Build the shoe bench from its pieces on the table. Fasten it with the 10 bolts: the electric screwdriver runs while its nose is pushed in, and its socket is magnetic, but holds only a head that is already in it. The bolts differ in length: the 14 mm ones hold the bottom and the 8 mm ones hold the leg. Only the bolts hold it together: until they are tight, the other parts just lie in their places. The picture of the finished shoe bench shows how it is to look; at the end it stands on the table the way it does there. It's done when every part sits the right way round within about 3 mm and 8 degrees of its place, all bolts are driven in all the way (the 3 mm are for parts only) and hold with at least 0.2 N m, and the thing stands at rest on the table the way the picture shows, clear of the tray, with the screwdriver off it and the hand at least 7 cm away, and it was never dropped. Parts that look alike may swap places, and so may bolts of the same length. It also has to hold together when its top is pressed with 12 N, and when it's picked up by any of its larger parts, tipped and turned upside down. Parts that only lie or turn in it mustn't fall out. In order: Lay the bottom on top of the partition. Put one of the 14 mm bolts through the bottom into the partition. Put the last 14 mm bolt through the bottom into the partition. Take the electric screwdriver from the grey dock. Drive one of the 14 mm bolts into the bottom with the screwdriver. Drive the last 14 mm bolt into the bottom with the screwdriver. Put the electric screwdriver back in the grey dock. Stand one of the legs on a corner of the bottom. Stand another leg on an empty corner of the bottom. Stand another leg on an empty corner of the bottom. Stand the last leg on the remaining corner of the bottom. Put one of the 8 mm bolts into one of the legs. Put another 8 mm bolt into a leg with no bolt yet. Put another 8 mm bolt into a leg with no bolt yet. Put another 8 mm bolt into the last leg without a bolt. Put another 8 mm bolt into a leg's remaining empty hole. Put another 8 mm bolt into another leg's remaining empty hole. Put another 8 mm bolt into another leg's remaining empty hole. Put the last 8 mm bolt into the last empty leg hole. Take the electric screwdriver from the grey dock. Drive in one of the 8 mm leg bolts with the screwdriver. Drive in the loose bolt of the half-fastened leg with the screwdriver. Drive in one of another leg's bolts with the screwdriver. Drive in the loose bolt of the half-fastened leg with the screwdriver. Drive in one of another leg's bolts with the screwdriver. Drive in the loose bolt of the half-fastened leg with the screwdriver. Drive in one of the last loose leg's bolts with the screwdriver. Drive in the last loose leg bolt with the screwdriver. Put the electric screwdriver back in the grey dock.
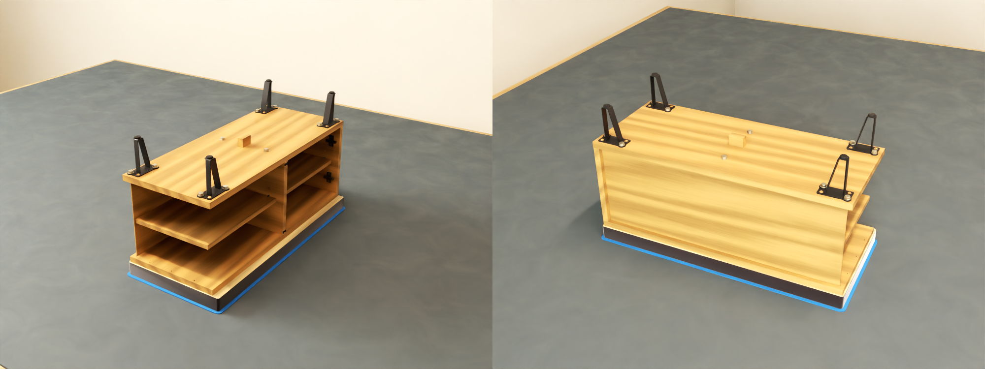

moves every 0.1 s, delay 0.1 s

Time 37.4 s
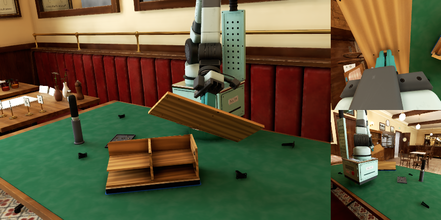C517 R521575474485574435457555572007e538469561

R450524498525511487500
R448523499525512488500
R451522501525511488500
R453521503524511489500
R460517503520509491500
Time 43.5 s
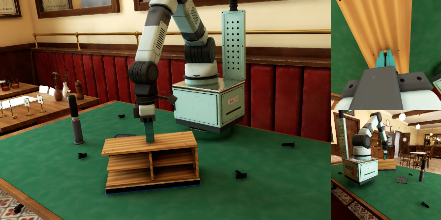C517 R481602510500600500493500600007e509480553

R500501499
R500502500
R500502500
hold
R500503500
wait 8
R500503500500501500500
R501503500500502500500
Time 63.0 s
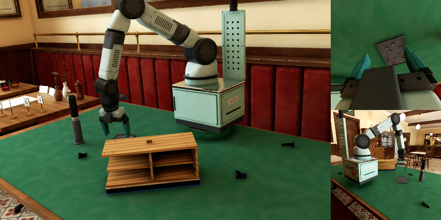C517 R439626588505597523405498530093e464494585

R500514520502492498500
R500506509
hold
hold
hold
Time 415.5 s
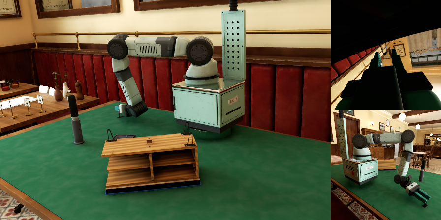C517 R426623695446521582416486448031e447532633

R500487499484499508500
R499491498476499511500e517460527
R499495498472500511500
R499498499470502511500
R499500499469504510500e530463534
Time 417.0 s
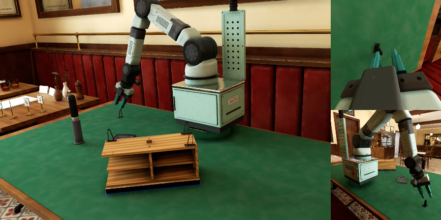C517 R426621692463592516426461555031e480494669

R502504499480520485500
R501503499484519483500
R502502500489516482500
R502501500494512484500
R502501500499508488500
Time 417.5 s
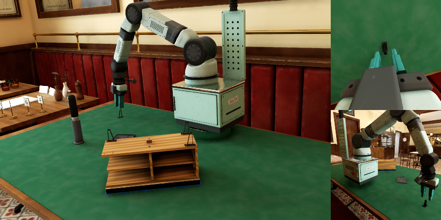C517 R427623692495600499443497582031e467500658

hold
hold
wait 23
R500500500500500500491
R500505500
R500511501
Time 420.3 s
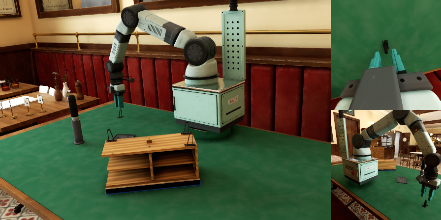C517 R427623692500600500445500584031e464502656

R500515500
R500516499
R500514500
R500511501
hold
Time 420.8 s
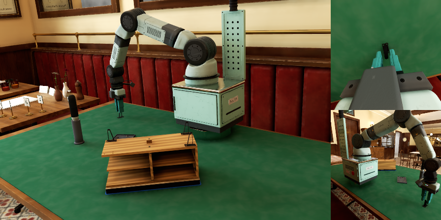C517 R427631692500600500445500584022e463507657

R500501500
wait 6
R500500500500500500494
hold
hold
R500500500500500500494
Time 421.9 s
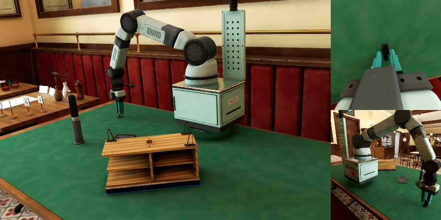C517 R427631692500600500445500584016e463507657

hold
R500500500500500500497
hold
R500500500500500500497
hold
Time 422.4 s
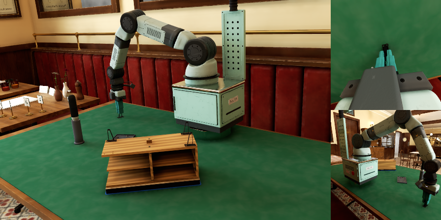C517 R427631692500600500445500584008e463507657

hold
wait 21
R500497498
R499489496500499499500
R496479489500496499500e499484485
R490472478501491500500
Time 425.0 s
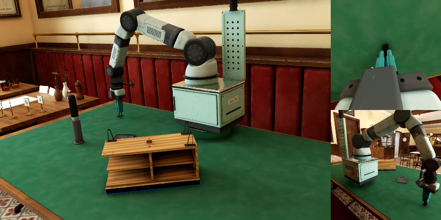C517 R427627690500600500443500582008e463504655

R486468468502488499500
R485468463502485499500
R485469460502484499500
R484469457501483500500
R483471457501483500500
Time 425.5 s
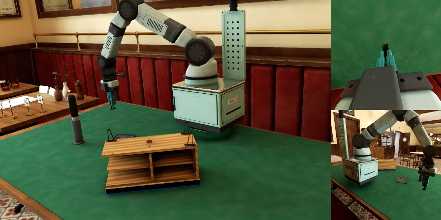C517 R420610670500600504423498564008e465490638

R483473455501482500500
R483474453501481499500
R484476452501480500500
R486478452501480500500
R487479449501480500500
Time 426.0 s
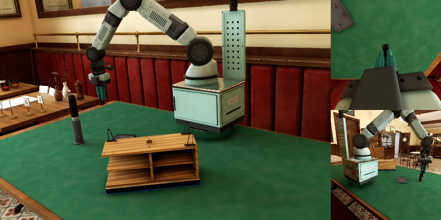C517 R413596645498600506406496533008e469480623

R487481447501479500500
R489484449501480500500
R490485450500480500500
R491485447500479500500
R493486447500479500500
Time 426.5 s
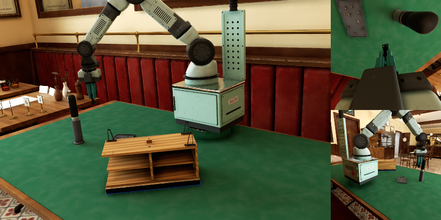C517 R409587617496600506400496496008e473476612

R495487445500478500500e506496477
R498490446500479500500
R499491444500479500500
R501492443500479500500
R503493445500479500500
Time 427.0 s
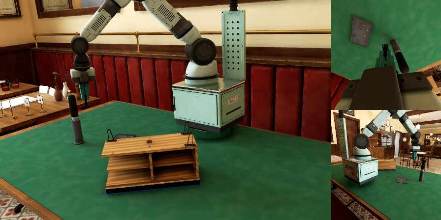C517 R409582587494600505410496457008e476475601

R505494446499479500500
R507495447499479499500
R509497446500479499500
R511498445500479499500
R514500447500481499500
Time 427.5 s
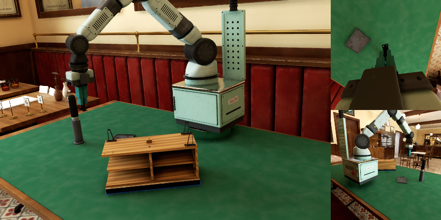C517 R415579559494600502433497426008e477476591

R516501446499480499500
R517502448499480499500
R519504448500480499500
R520505449500481499500
R523507450500481498500
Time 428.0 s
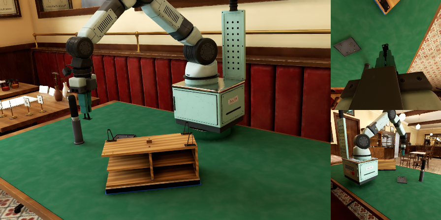C517 R426581531495600500464498407008e478481580

R524507451500481499500
R527509451500481498500
R527511453500482498500
R528515457500483498500
R526517464500486498500
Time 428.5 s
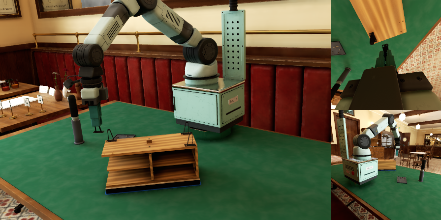C517 R441586507499600500497500400008e479488568

R519517475500490499500
R509514487500495500500
R504508494
R501503499500499500500
R500499500
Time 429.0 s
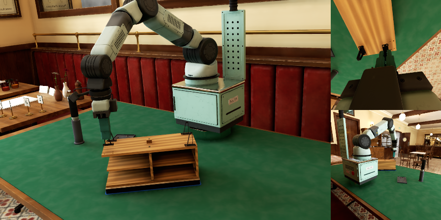C517 R446592500500600500507500400008e479493563

hold
hold
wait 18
R500502496
R500504490
R501507487
